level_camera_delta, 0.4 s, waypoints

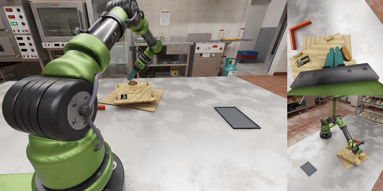R -80 228 727, -62 78 10, 18 2 98, 6. Camera 314, -1 43 90, 100 1 0

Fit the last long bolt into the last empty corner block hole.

R467508502497495511499
